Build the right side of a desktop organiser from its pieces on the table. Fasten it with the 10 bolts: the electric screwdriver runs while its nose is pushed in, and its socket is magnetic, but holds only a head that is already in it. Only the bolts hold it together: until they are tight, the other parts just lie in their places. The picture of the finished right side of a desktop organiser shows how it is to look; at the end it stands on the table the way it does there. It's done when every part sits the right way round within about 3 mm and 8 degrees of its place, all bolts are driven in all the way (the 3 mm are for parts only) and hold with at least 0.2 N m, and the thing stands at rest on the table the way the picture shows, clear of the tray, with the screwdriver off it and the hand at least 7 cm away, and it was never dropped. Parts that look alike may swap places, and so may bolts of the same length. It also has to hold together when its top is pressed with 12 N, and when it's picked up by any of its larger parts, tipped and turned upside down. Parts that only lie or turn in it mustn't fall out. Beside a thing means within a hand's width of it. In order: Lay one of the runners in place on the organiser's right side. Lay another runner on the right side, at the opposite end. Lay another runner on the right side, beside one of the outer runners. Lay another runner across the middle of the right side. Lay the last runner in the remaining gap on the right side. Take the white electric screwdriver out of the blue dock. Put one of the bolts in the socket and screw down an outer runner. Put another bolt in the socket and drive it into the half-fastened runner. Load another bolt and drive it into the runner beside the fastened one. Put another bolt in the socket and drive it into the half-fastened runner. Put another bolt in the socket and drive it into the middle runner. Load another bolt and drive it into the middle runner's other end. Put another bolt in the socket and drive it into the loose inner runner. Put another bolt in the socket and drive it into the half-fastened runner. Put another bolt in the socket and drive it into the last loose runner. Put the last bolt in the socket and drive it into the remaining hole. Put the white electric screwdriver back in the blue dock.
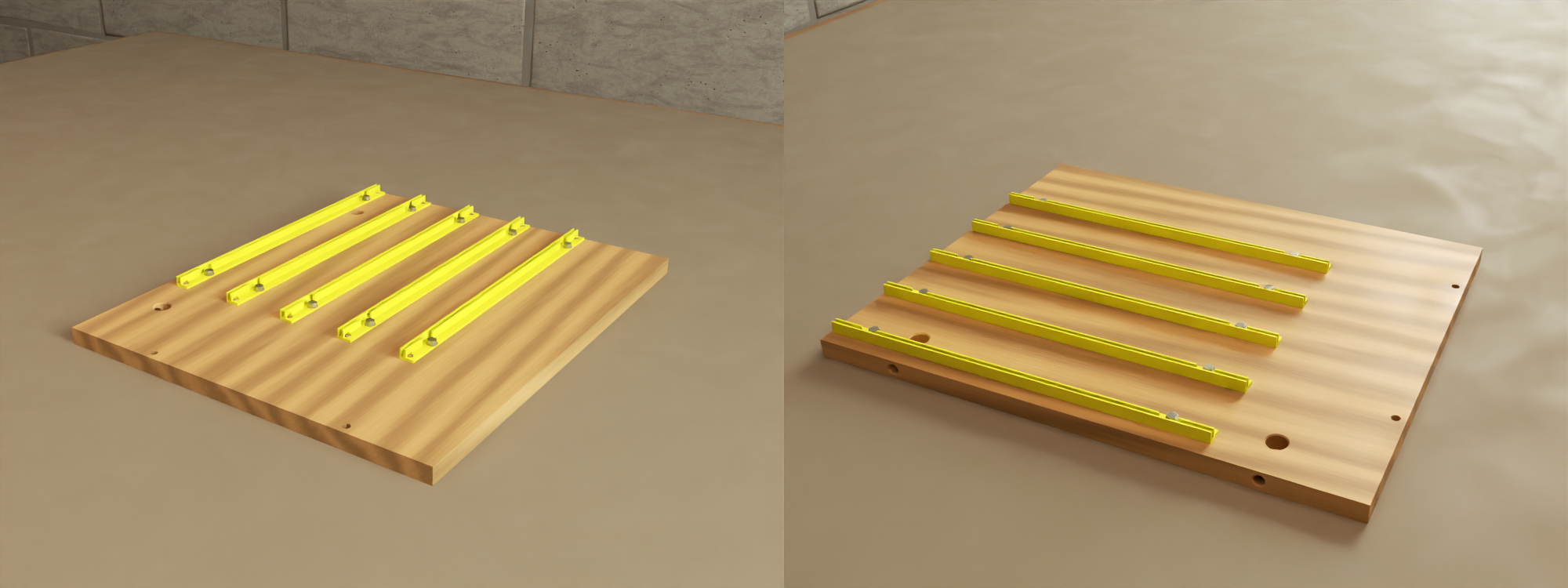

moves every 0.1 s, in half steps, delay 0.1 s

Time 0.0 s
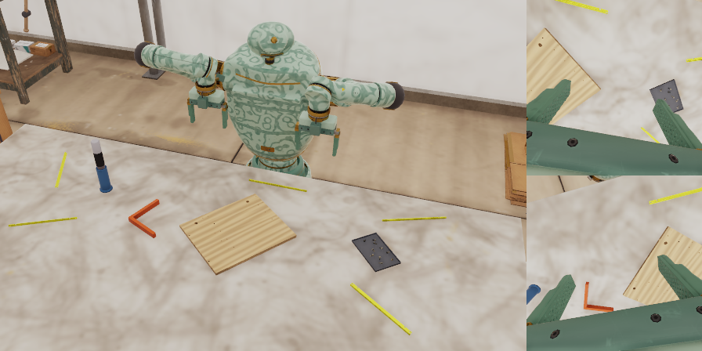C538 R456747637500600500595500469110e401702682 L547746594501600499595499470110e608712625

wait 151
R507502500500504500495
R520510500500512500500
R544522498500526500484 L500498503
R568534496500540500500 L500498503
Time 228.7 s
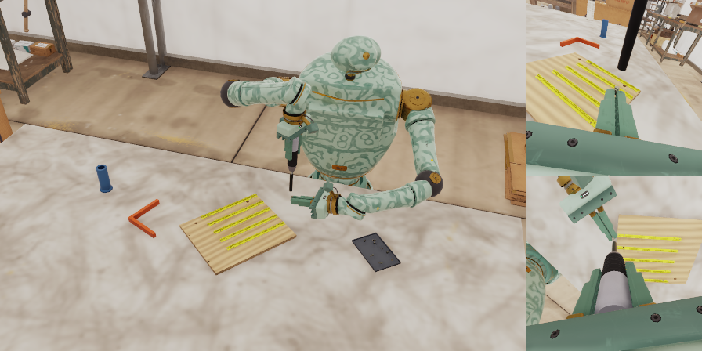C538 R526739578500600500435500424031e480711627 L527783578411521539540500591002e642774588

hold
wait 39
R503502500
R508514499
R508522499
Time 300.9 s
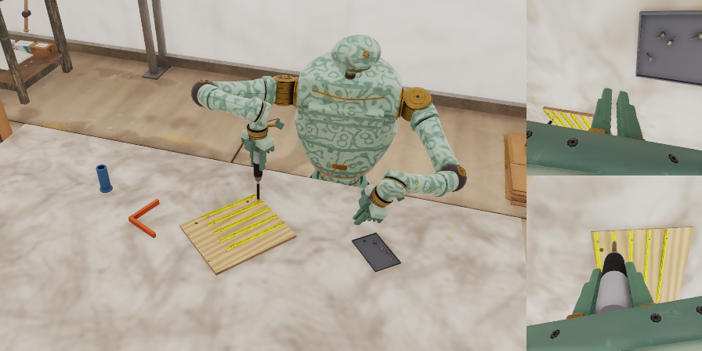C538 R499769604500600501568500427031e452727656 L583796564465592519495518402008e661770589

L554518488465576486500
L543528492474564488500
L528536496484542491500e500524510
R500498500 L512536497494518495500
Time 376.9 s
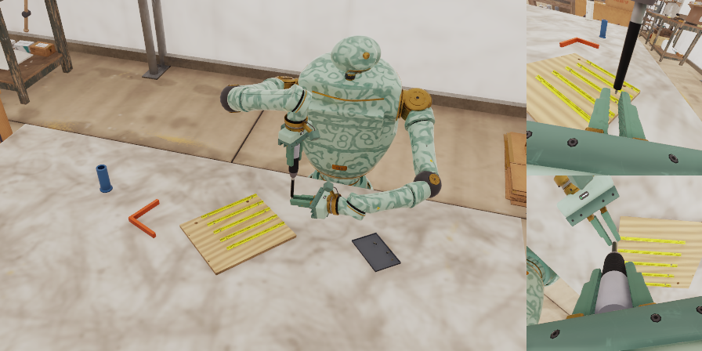C538 R528744578500600501435501424031e480715626 L528783578411521540541501591016e641776589

hold
R500496503498500499500
hold
hold
hold
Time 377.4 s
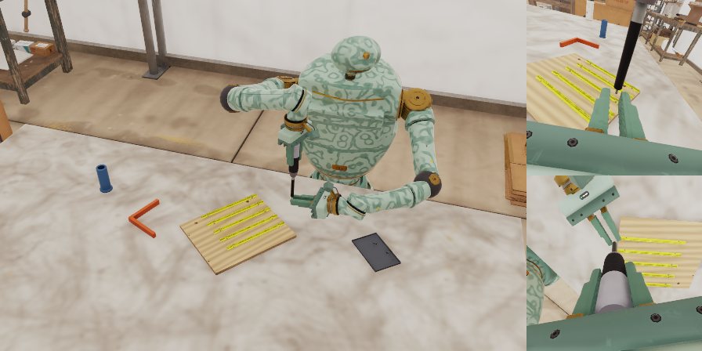C538 R528744578501600501435501424031e480715626 L528783578411521540541501591013e641776589

R500496500 L503498500
R500490500 L514492495
R497486500 L526486489494500501500
R488486499 L539486484476504502500
R470494493 L546492482454508505500
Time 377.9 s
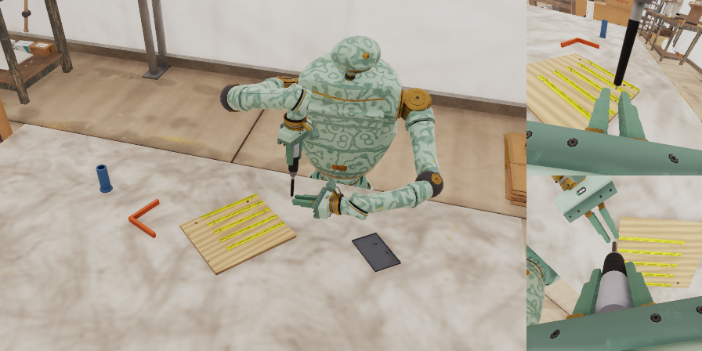C538 R527743578501600501435501424031e480713626 L531782576411522539541504591013e645774588

R442510484e476514512 L547502480432514507500
R421526476 L547510480417520508500e533490500
R409534472 L547516478410526507500
R409532474 L548510479408530506500
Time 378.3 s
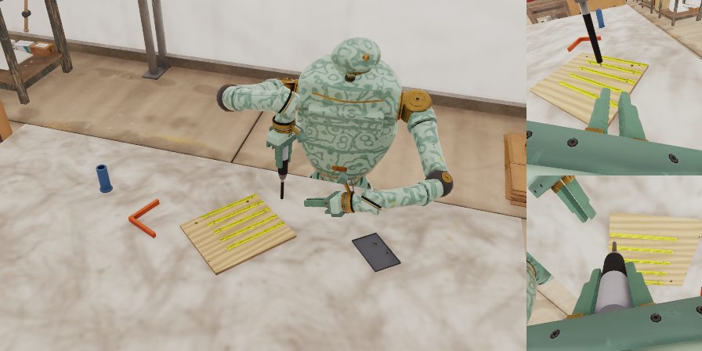C538 R517746574501600501435501424031e476716629 L540783572413534535548542577013e651774587

R411536476 L549516482413532502500
R408536469 L548514479414536501500
R407534468 L548514479416542499500
R410532470 L549512482417546498500
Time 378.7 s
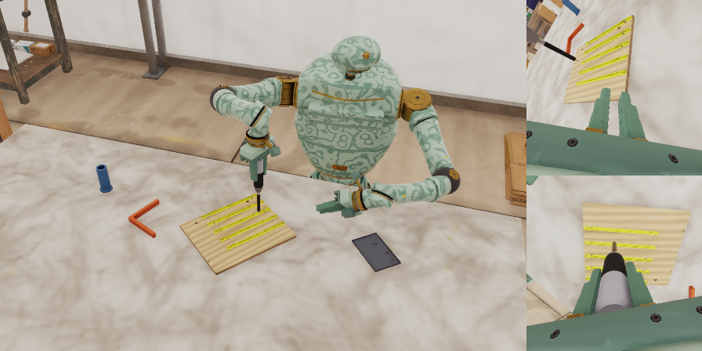C538 R497753568501600501435501424031e470719632 L550786567419552526558579523013e656771588

R410534470 L550512480418548496500
R416536472 L548512479420550493500
R436538479 L548512479424554491500
R460538487e496530495 L550510480426558489500
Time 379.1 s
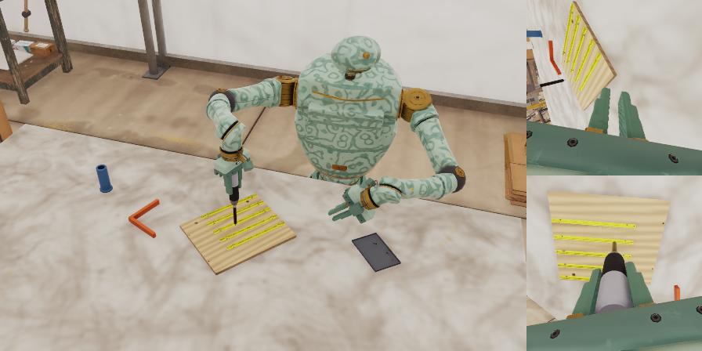C538 R477762561501600501435501424031e469724631 L562789562429569516554567449013e661769589

R482530494499500502500 L552512481428560486500
R496520499 L553512480432562484500
R502504501 L553508480436566482500
L552510481438568479500
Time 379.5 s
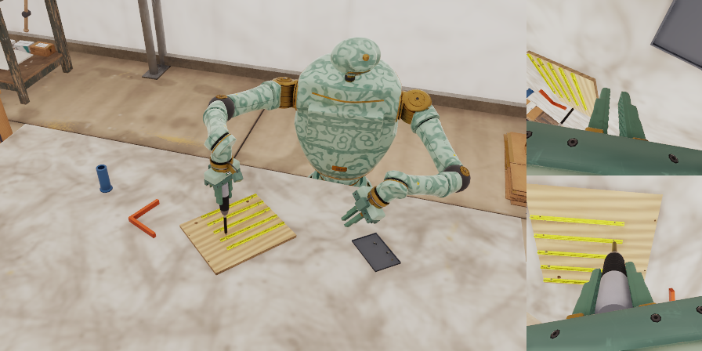C538 R473768560500600500435501424031e468727631 L571791558440580507530530409013e664769588

L553512480440570477500
L553512480445572476500
L553510480448576473500
L553508480452576471500
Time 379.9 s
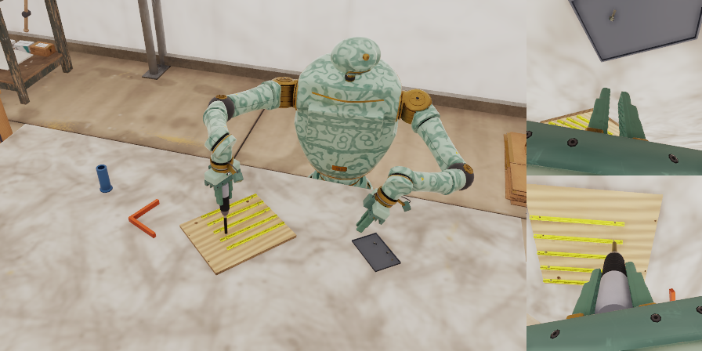C538 R473768560500600500435501424031e468728631 L582794553454589497481487403013e666767589

L553508480456576469500
L553510480458578466500
L553510480462580464500
L551508478466580462500
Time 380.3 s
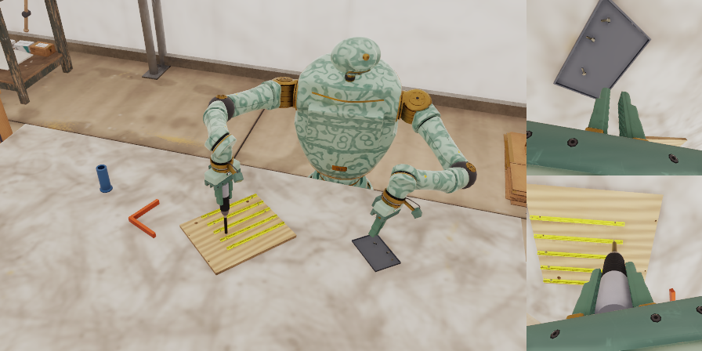C538 R473768560500600500435501424031e468727631 L594796548473595486424470443013e669766589

L551508478470580460500
L550510480476576459500
L542520484482566464500
L531528488488550473500
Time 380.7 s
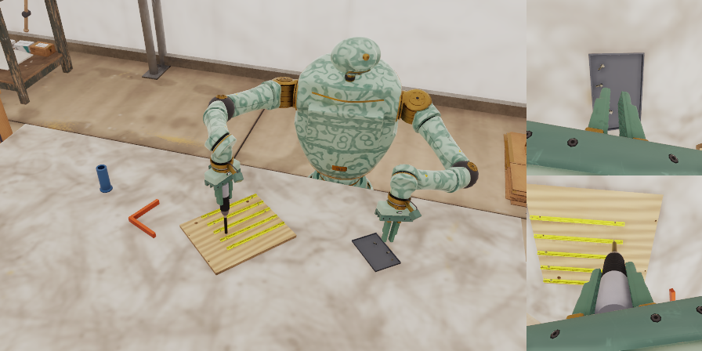C538 R473768560500600500435501424031e468727631 L604798543490597477401490499013e670767590

L518532493494526485500
L507528498496508495500
L502516501498502499500
hold
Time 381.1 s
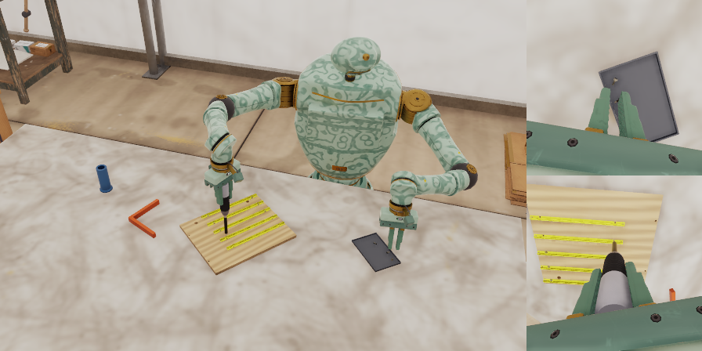C538 R473768560500600500435501424031e468727631 L607804541495596474401500516013e670770591

hold
hold
hold
hold
hold
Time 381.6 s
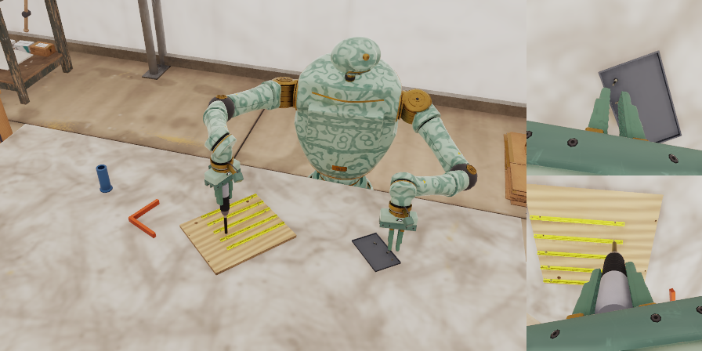C538 R473768560500600500435501424031e468727631 L607805542495596474401500517013e671770592

hold
hold
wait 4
R502498501 L500502500507502498497
R502506501 L501508498524508491507
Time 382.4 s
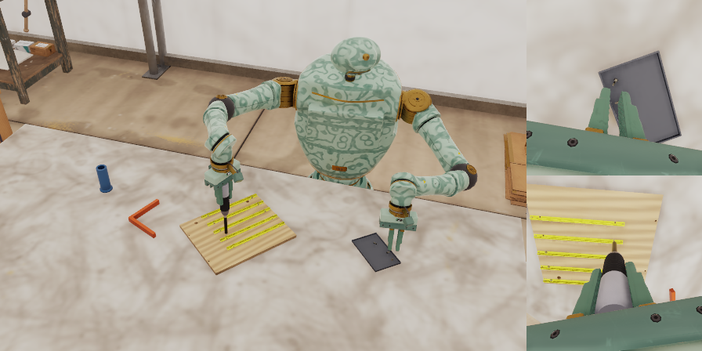C538 R473768560500600500435501424031e468727631 L607805542495596474401500517013e671770591

R502512501 L501512498543516482500
R500514503 L501514496558522479500
R500510503 L502514497563522480500
R502506501 L501510498556520485500
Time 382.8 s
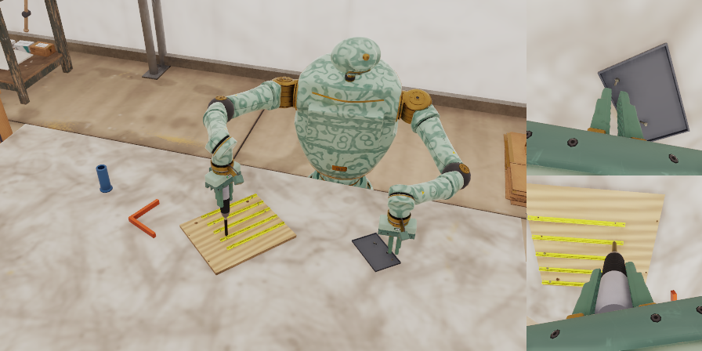C538 R473771560500600500435501424031e468729631 L608808541507599508405504530010e654762584

R502502501 L503508500548516489503
R502500501 L503508500536512492503e401472496
R500500503 L503510500518506496495
R500500503 L502510501
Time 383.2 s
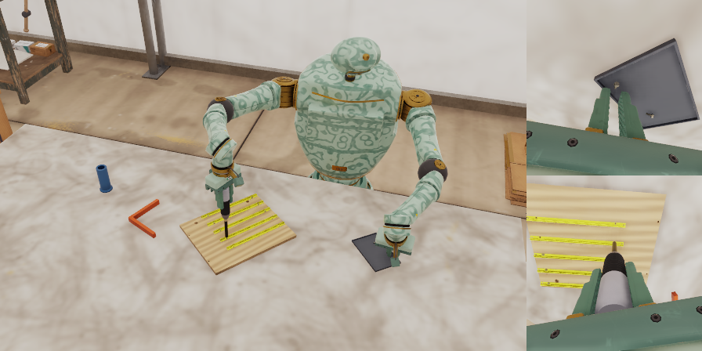C538 R473773560501600500435501424031e468730631 L608811540517591538409500541013e635757582

R502500501 L503510500
R502498501 L501506498
L502502501
L502502501500500500494
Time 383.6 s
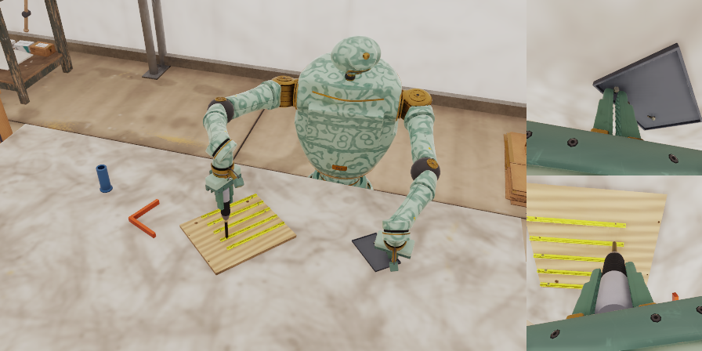C538 R473773560500600500435501424031e468730631 L608812540517591538409500541005e634757582

hold
hold
hold
hold
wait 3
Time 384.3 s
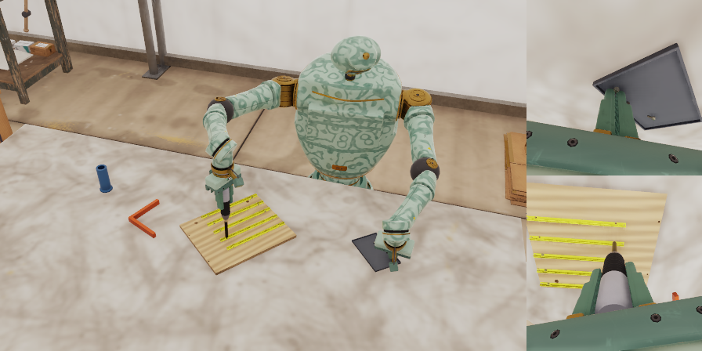C538 R473773560500600500435501424031e468730631 L608812540517591538409500541002e634757582

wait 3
R502498501
R502500501
hold
R500500500
R500502500
R502502501
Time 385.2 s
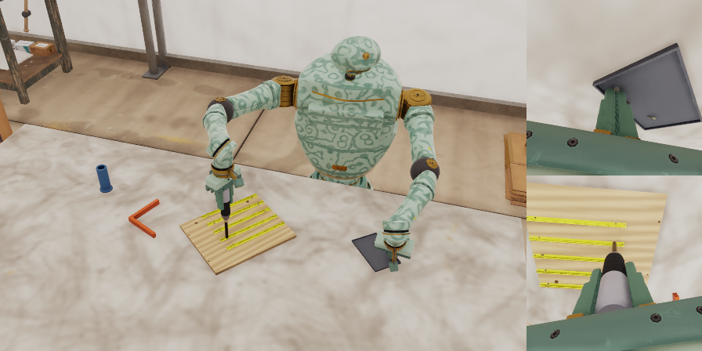C538 R473774560500600500435501424031e468730631 L608812540517591538409500541002e634757582

hold
hold
hold
hold
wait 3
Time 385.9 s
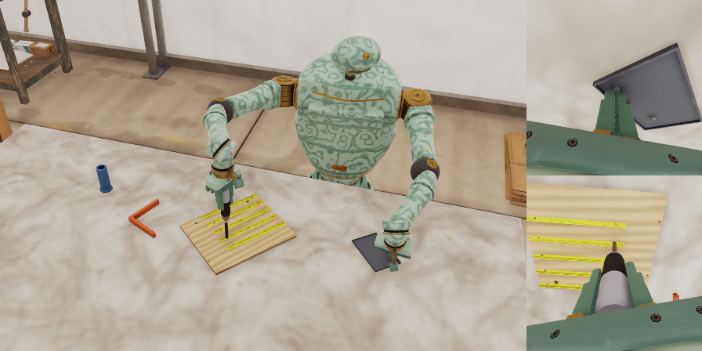C538 R474774560500600500435500424031e468731631 L608812540517591538409500541002e634758582

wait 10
L502496501
R500502500 L502482501
R502504501 L500460503498498499500
R500506503 L496440505498494499500
R499508502 L488438506498480496500e513448492
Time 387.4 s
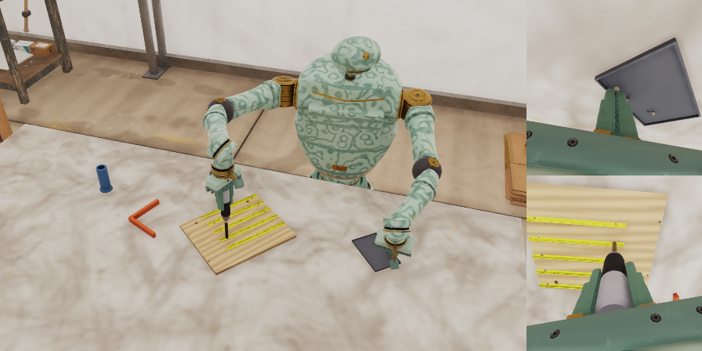C538 R474774560500600500435500424031e467731631 L608807540518591537409501541002e637754581

L468456509493456490500
R500508500 L452478511488434486500
L439494514486418485500
L435498516489412484500
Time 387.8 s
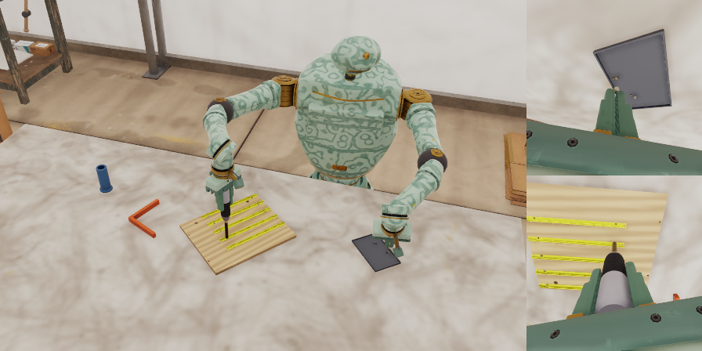C538 R474775560500600500435500424031e467731631 L600799542511593536401510506002e638747580

L434500515490408483500
L432500514492408484500
L432502514495406486500
R502508501 L432502514500406487500
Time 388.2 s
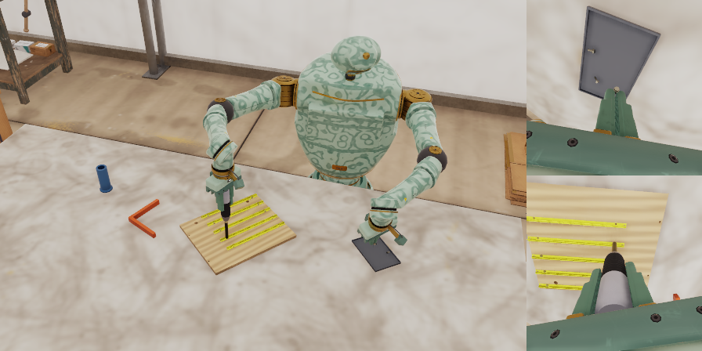C538 R474775560500600500435500424031e467731631 L588799545501594533415518450002e637745580

L432500514502406487500
R499508502 L432500514504408488500
L434500515507408488500
L432500514510408490500
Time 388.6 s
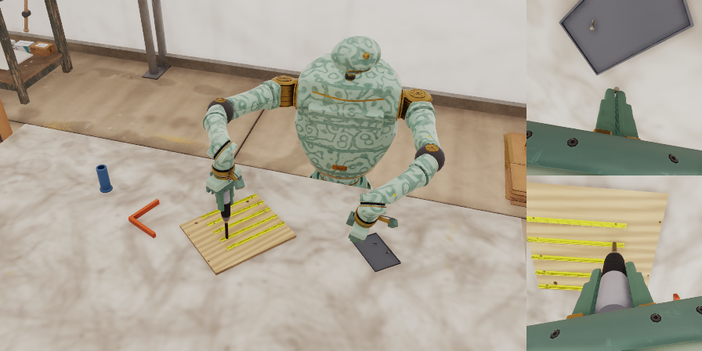C538 R474775560500600500435500424031e467731631 L574800548488595530468524409002e634743581

L432500514514408491500
L432500514516408492500e483484502
L434498515518408493500
L434498515520408493500
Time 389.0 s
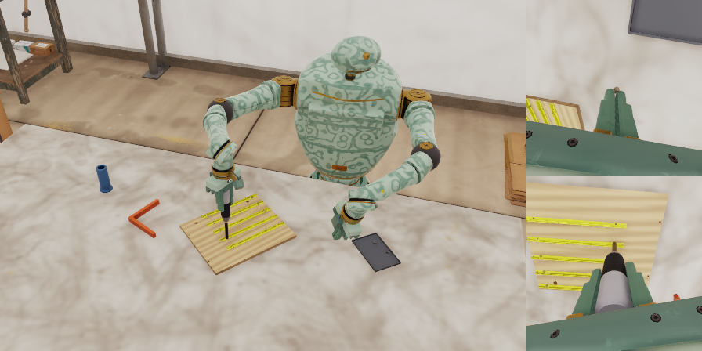C538 R474775560500600500435500424031e467731631 L559800552475593525540534415002e630740581

R500508500 L435498514524408495500
L433498512528410496500e482508504
L435496514530412497500
L434498515533412500500
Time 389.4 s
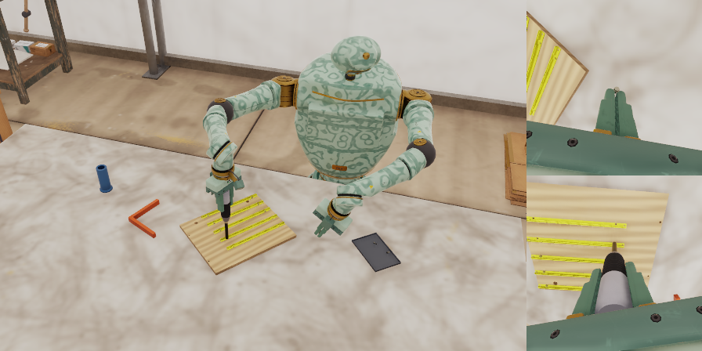C538 R474776560500600500435500424031e467731631 L545800555463590521583543465002e625740582

L432498514533412500500
L432500514537414500500e474504508
R499508502 L433498512539416502500
L435498514542416504500
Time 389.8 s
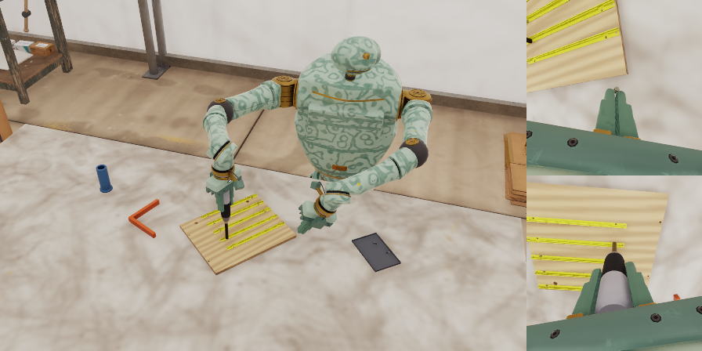C538 R474776560500600500435500424031e467731631 L532800558453587517587543523002e621740583

L435498514545416504500e473506510
L435500514546418505500
L433500512550420507500
L437502510547426508500
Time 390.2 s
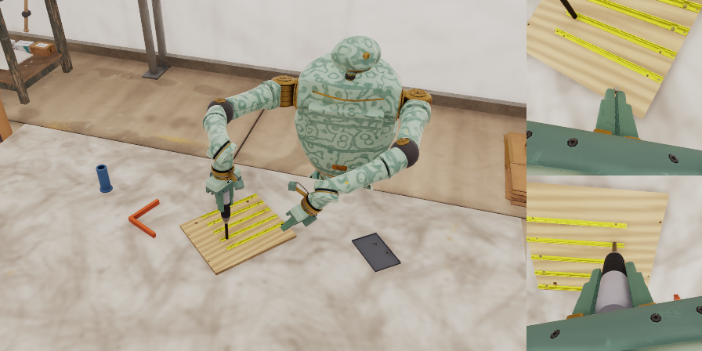C538 R474776560500600500436500424031e467731631 L517800562441580512548524584002e612741586

L448508509540440507500
L464518508528456506500
L483532502515478504500
L494538501506492502500
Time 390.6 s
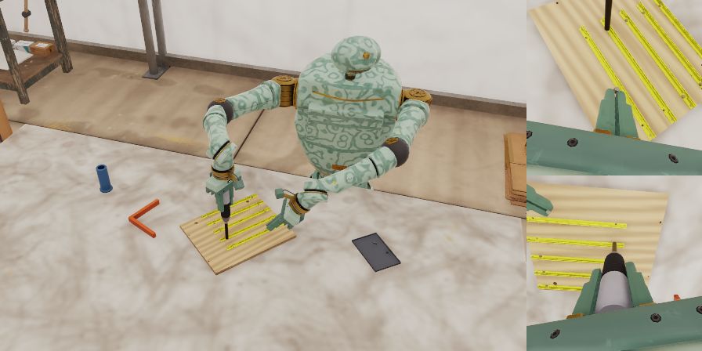C538 R474776560500600500435500424031e467731631 L507802563434575507511501599002e607744588

L500534500
L500524500
L502516501
L502512501
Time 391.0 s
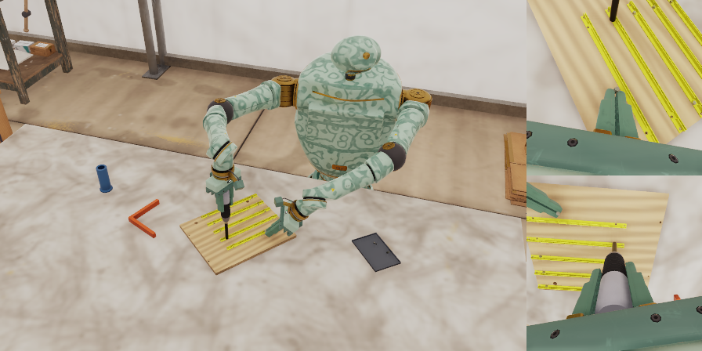C538 R474776560500600500435500424031e467731631 L507809563433574507510499600002e607748589

L500508500
L500508500
hold
hold
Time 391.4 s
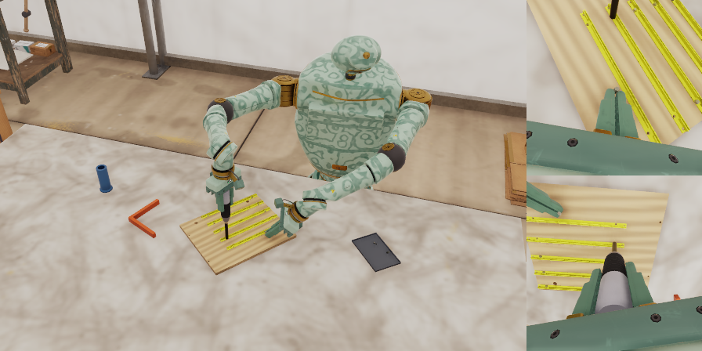C538 R474776560500600500435500424031e467731632 L507809563433574507510499600002e607748589

hold
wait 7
R500504500
R500502500
R500498500
